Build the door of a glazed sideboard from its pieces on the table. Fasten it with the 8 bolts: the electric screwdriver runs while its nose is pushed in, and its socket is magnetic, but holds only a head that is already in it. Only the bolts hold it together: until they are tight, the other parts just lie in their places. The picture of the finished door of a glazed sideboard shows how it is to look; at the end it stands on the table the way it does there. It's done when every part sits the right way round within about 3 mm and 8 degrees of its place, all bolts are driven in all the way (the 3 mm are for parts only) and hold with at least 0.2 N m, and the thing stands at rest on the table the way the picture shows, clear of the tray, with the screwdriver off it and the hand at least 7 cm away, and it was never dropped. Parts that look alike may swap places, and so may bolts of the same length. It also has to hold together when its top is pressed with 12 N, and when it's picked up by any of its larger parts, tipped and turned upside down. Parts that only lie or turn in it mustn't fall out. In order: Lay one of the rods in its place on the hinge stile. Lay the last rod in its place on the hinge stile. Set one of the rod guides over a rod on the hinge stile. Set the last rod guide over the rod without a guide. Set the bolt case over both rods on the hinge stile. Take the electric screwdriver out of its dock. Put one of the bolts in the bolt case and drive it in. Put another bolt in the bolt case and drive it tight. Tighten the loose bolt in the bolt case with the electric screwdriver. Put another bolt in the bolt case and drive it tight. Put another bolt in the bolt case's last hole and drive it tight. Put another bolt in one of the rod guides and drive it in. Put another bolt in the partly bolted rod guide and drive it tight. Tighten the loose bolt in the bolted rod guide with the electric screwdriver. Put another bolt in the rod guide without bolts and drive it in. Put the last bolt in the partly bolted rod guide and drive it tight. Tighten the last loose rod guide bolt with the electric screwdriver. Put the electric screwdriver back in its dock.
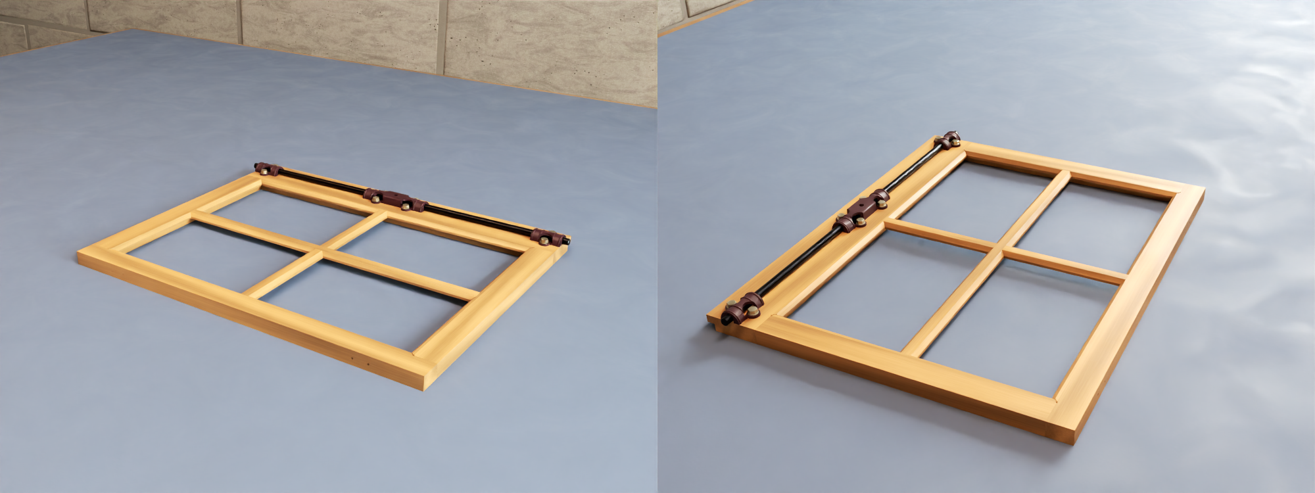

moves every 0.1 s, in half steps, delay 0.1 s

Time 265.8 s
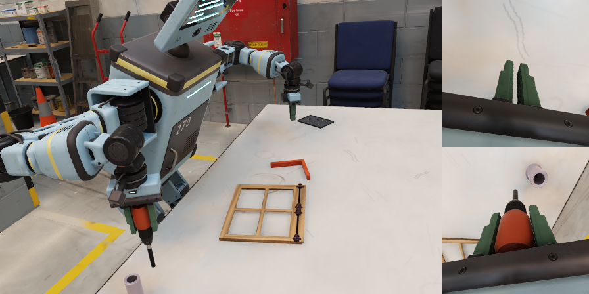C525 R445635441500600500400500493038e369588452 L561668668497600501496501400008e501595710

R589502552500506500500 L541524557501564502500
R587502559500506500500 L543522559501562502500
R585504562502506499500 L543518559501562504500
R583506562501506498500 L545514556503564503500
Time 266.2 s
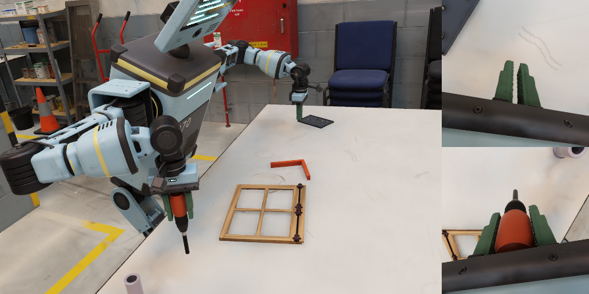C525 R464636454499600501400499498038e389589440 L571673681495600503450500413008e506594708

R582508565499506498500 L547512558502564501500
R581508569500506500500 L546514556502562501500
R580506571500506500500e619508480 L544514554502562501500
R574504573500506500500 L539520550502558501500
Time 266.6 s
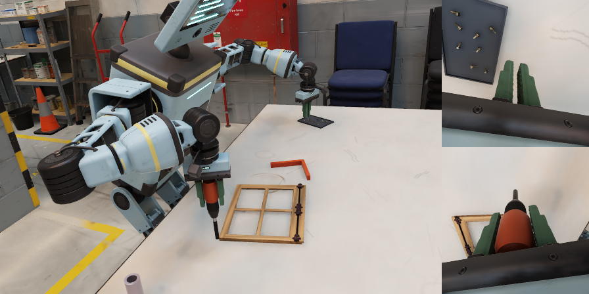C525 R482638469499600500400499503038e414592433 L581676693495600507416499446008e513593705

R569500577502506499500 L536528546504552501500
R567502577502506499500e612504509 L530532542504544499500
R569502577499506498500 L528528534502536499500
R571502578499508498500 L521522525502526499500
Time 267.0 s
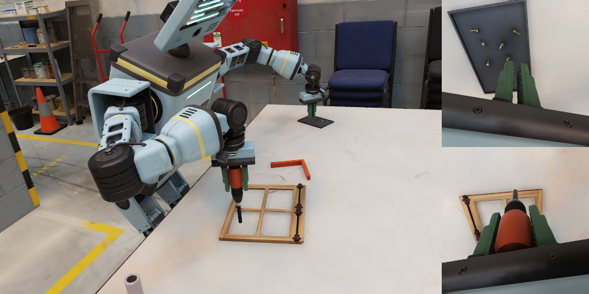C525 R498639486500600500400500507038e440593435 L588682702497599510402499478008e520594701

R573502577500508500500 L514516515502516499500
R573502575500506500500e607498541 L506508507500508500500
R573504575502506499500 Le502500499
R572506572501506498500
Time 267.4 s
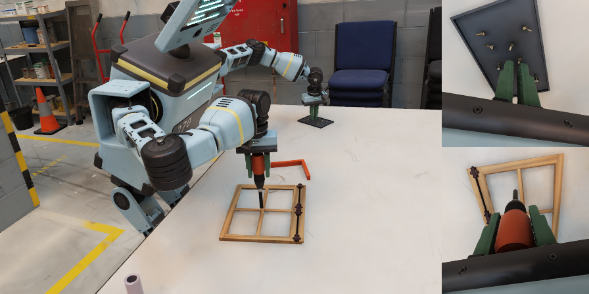C525 R514641503499600501401499513038e464594444 L590684704498599510401499486008e522595699

R572506567499506498500 L502498499
R570508559500506500500
R569502554502506499500
R560500546501506498500
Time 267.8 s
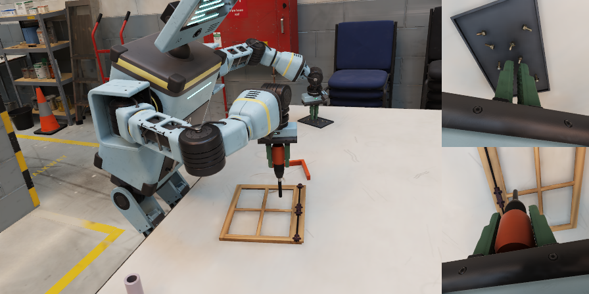C525 R530642517499600501402499518038e481594457 L590684704498599510401499486008e522595699

R547502537499504498500
R534502524
R523500515
R512498507
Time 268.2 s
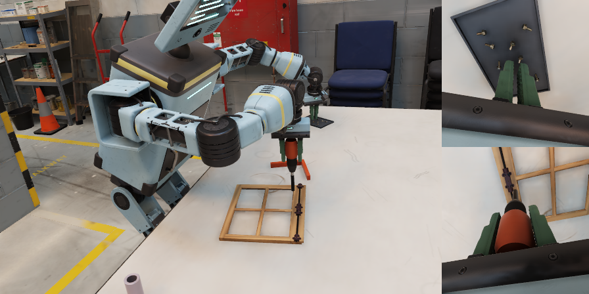C525 R538643523500600501402500519038e488594465 L590684704498599510401499486008e522595699

hold
hold
R499498498500502500500
hold
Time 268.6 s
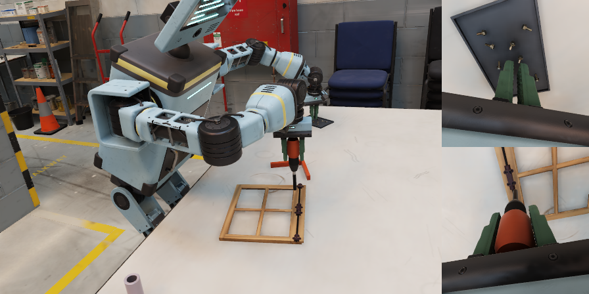C525 R538642523500600501402500520038e488594465 L590684704498599510401499486008e522595699

hold
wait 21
L498502501
L496506499
L496508499
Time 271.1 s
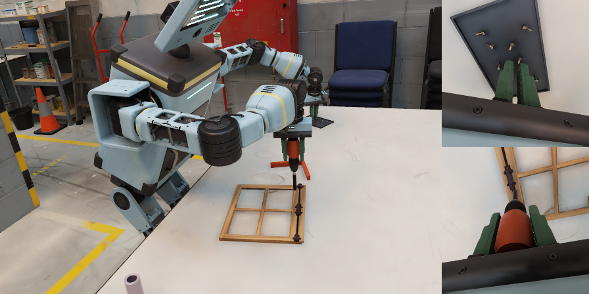C525 R538643523500600501402500520038e488594465 L590685704498599510401499486008e522595699

L498506501
L500506500
L500508500
L500508500
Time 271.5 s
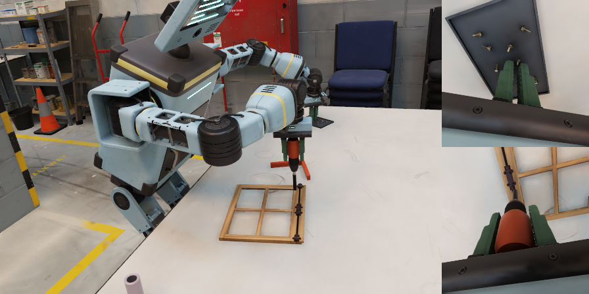C525 R538643523500600501402500520038e488594465 L589686704498599510401499486008e522595699

L499506502
L499504502
hold
L499502498
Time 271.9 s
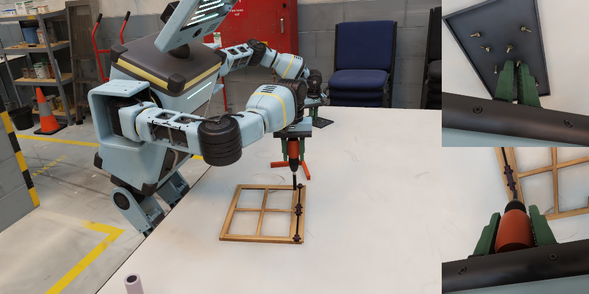C525 R538643523500600501402500520038e488594465 L589688704498599510401499486008e522595699

L500502500
L500504500
L500500500
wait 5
L498500501500500500497
hold
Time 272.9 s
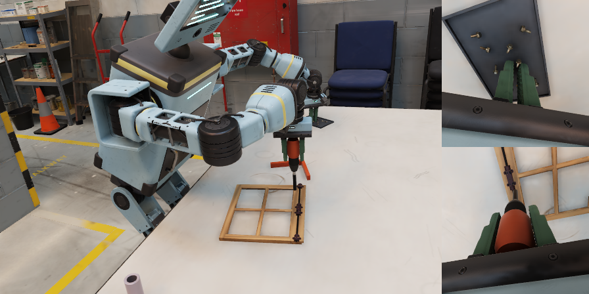C525 R538643523500600501402500520038e488594465 L589688704498599510401499486002e522595699

L500500500500500500497
hold
L500498500
L499492502500500500504
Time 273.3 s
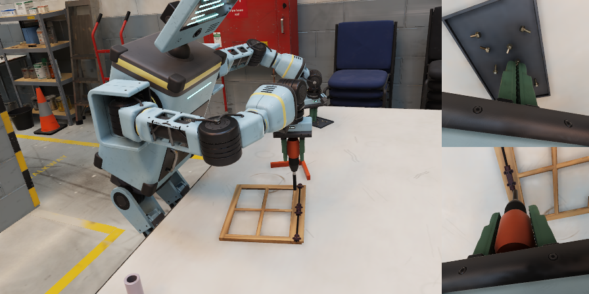C525 R538643523500600501402500520038e488594465 L589687704498599510401499486002e522595699

L499488502
L500484500
L499484498
L499486498
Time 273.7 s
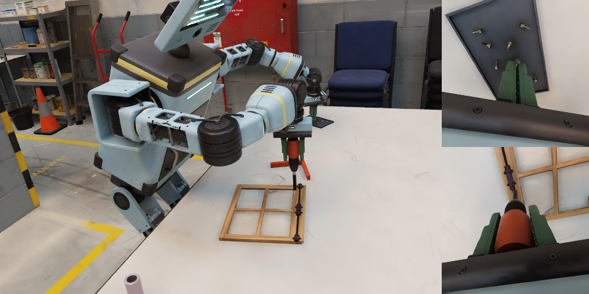C525 R538643523500600501402500520038e488594465 L589684705498599510401500486002e521595700

L500492500
L500496500
hold
hold
hold
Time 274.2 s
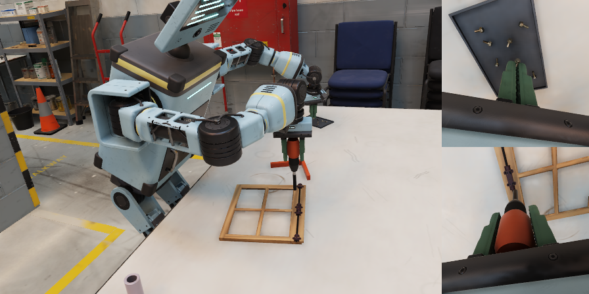C525 R538643523500600501402500520038e488594465 L589683704498599510401499486002e520594700

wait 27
L498498492498502501500
L494494479496504499500
L490488455491506498500
L485482431485508498500
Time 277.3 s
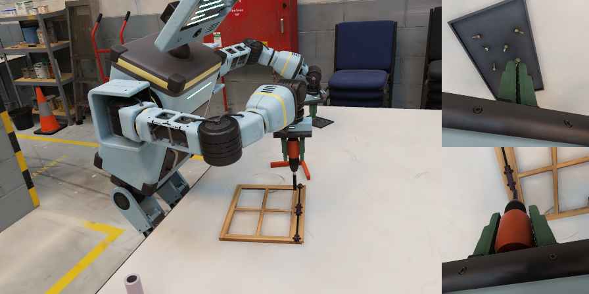C525 R538643523500600501402500520038e488594465 L588682699499600507401500489002e518594702

L480480412481510499500
L473480404479512500500
L473482395477514500500
L475484393475514501500
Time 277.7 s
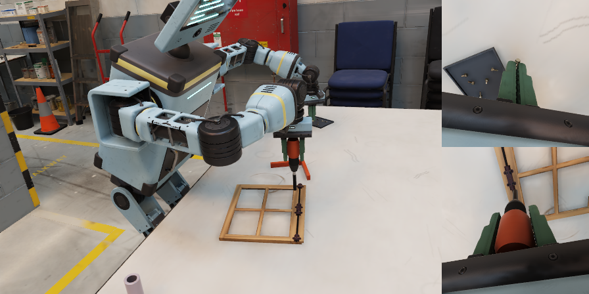C525 R538643523500600501402500520038e488594465 L583677678500600492400500498002e514594704

L479490394475514501500
L483496399477514500500
L481498400478514502500
L476498399476514503500
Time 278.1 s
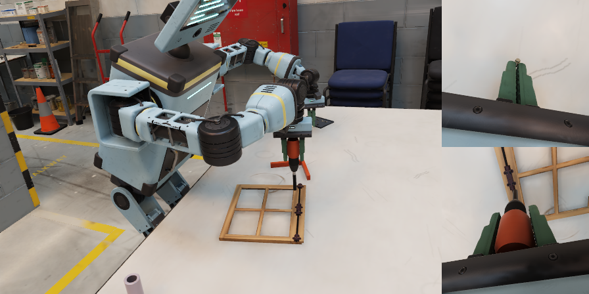C525 R538643523500600501402500520038e488594465 L578676655497597475400499509002e516594703

L476496399476514503500
L478494396478514504500e530496479
L476494397478514504500
L472496400476514504500
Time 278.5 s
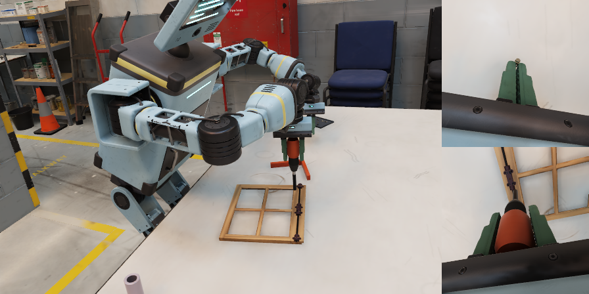C525 R539642523500600501402500520038e488593465 L573674632491591459402500520002e522594699

L469498401477512506500e534502474
L471494396479512506500
L474494397478514504500
L477500401477514506500
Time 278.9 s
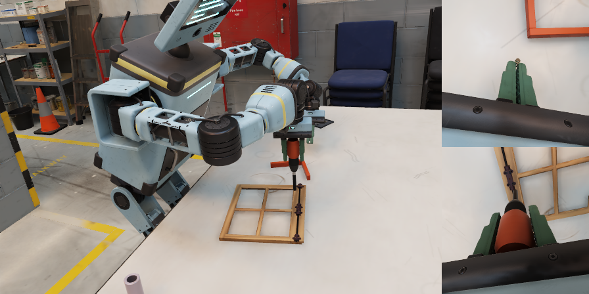C525 R538642523500600501402500520038e488594465 L566674609483582446405500530002e531595692

L480500404477514508500e543514453
L480496406479514508500
L477494403479514508500
L472496400477512508500
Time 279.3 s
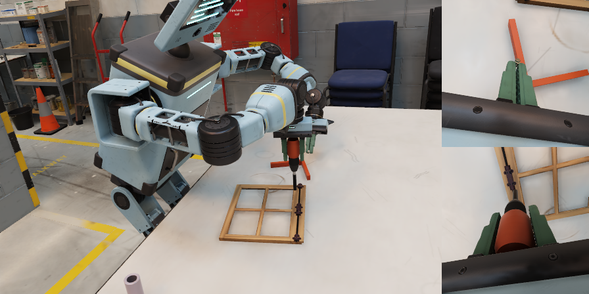C525 R538643523500600501402500520038e488594465 L562673588471571436408499540002e540599681

L472498400478512510500e535530440
L474498399480514510500
L474502399480514510500
L474508399480512510500
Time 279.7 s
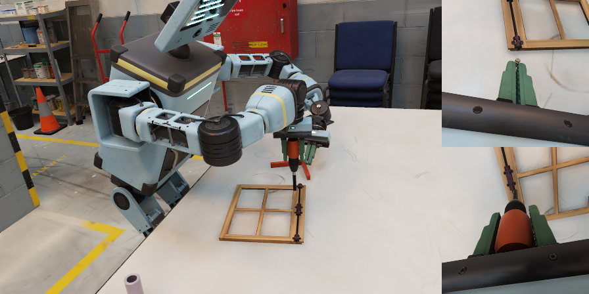C525 R538642523500600501402500520038e488594465 L556673565459557429413499550002e547607666

L475512401480512512500
L473512404480514512500
L472512406482512511500e505550412
L473512408484510511500
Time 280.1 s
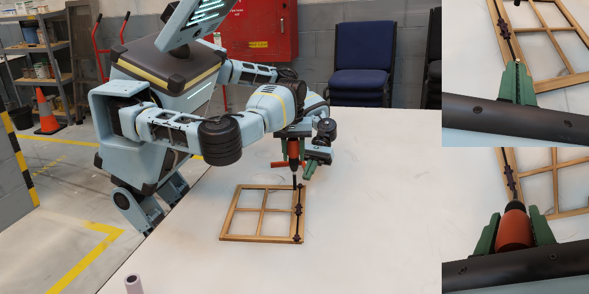C525 R538642523500600501402500520038e488594465 L550676543447542427419499559002e550620647

L470508421488508509500
L468506436491506507500
L470502450
L470500460498500501500
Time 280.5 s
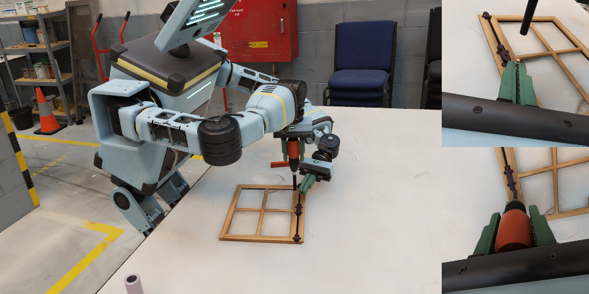C525 R538643523500600501402500520038e488594465 L543677528441534427422500563002e548626633

L477498471
L485498481
L493500491
L497500497
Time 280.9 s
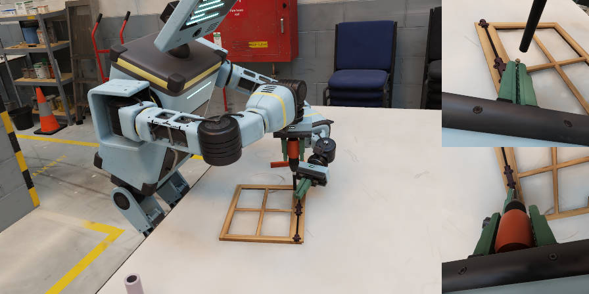C525 R538643523500600501402500520038e488594465 L539677523441534426422500562002e548627631

hold
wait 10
R500500500
R502504499
R502506499
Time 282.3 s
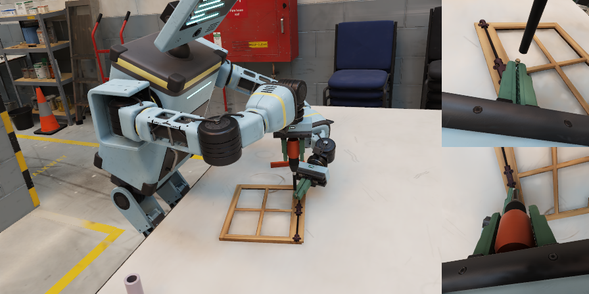C525 R539643523500600501402500520038e488595465 L539677523441534426422500562002e548627630

R500508500
R499508498
R499506498
R499504498
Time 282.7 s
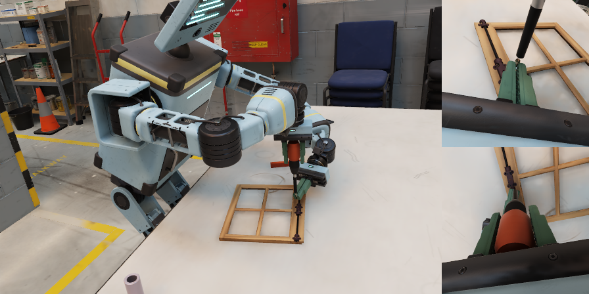C525 R539645523500600501402500520038e488596465 L539677523441534427422500562002e548627630

R498504501
R498502501
R501502502
hold
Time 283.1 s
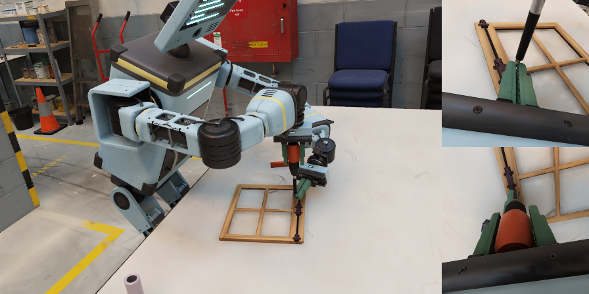C525 R539646523500600501402500520038e487596465 L539677523441534427422500562002e548627630

R500500500
R499502498
R498504501
R500498500
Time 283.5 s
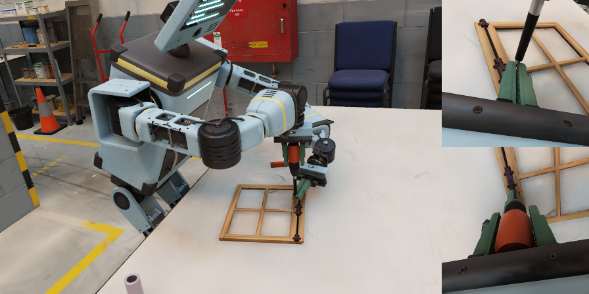C525 R539646523500600501402500520038e487596465 L539677523441534427422500562002e548627630

R500496500
hold
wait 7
R501496502
hold
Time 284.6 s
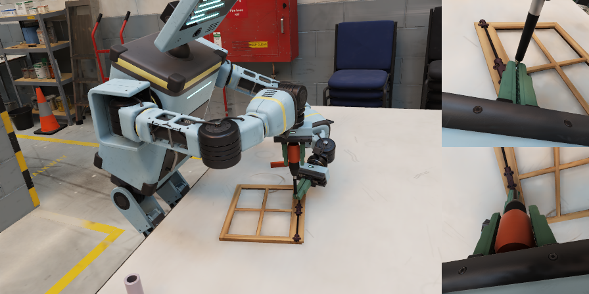C525 R539646523500600501402500520038e488596465 L539677523441534427422500562002e548627630

hold
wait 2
R500500500
R500502500
R500504500
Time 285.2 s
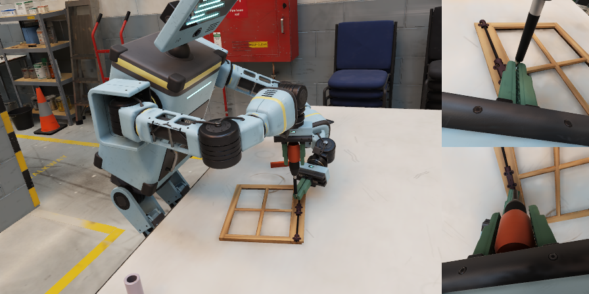C525 R539646523500600501402500520038e488596465 L539677523441534427422500562002e548627630

R500504500
R500496500
hold
hold
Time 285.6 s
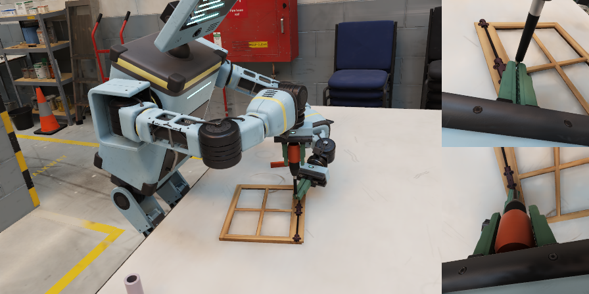C525 R539646523500600501402500520038e488596465 L539677523441534427422500562002e548627630

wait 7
R501496502
R501494502
hold
hold
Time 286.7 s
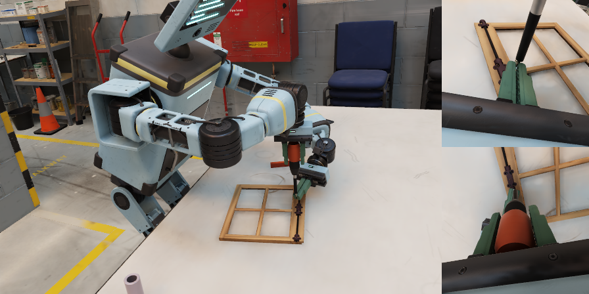C525 R539646523500600501402500520038e488596465 L539677523441534426422500562002e548627630

R499500498
hold
R500502500
R502502501
hold
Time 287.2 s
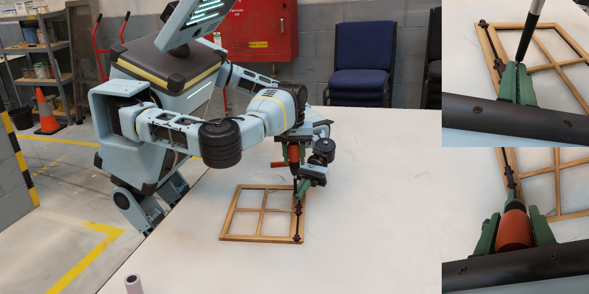C525 R539646523500600501402500520038e488596465 L539677523441534427422500562002e548627630

R500502500
hold
R500502500
R500496500
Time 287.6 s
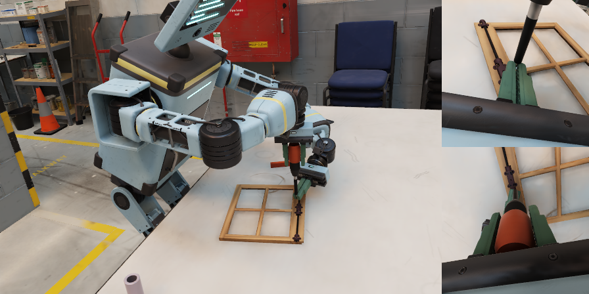C525 R539647523500600501402500520038e488597465 L539677523441534427422500562002e548627630

L500498500
hold
hold
hold
hold
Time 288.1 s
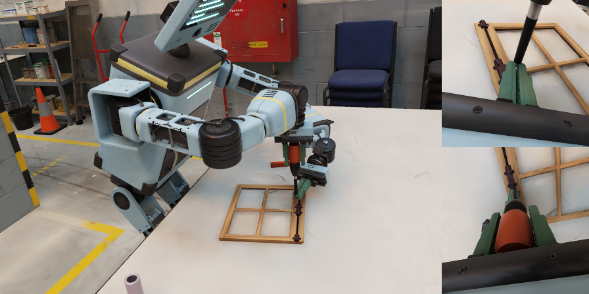C525 R539646523500600501402500520038e488596465 L539677523441534426422500562002e548627630

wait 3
L500502500500500500514
L500502500500500500507
hold
hold
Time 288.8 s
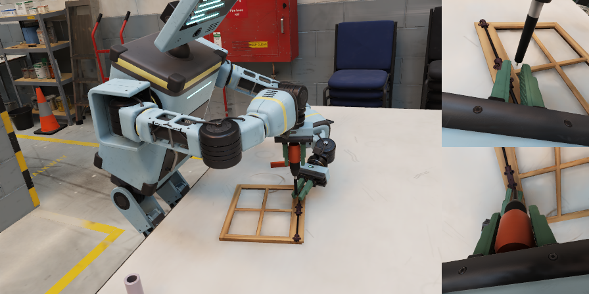C525 R539646523500600501402500520038e488596465 L539677523441534426422500562008e548627630

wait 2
L501500502
L504504507
L508508514502500499500
L501510520510500491500
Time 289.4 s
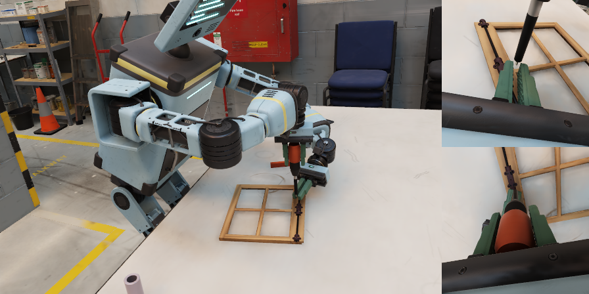C525 R539646523500600501402500520038e488596465 L540678524441534427422500562008e548627631

L490510525520500484500
L484508523522500482500
R499500498 L482508517520500484500
R500506500 L485510512515500488500
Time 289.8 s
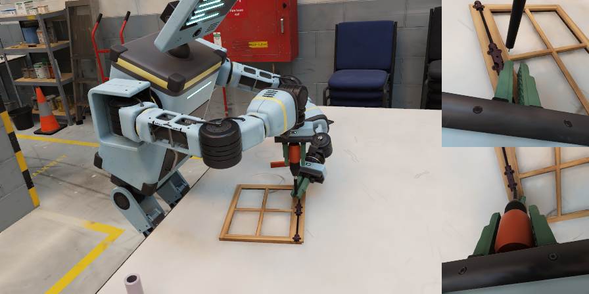C525 R539646523500600501402500520038e488596465 L538680529446550432422500562008e552618634

R500512500 L490514509511500493500
R498518499 L495514505505500496500
R497518497 L498510501
R498514499 L500508500
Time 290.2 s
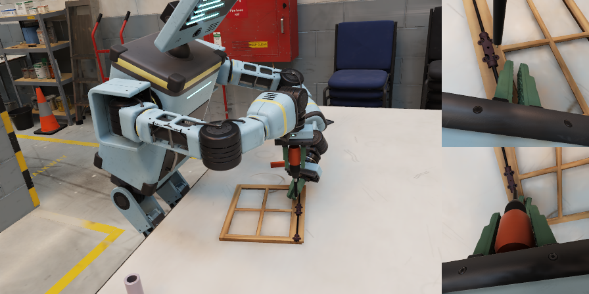C525 R539650523500600501402500520038e487599465 L536682531449557436422500562008e552616634

R500508500
R501504502
hold
hold
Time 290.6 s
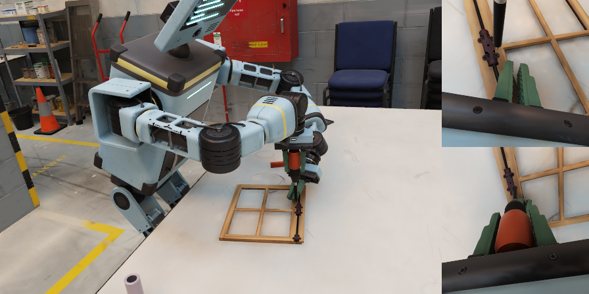C525 R539652523500600501402500520038e487599465 L536683531449557436422500562008e552617634

hold
hold
hold
hold
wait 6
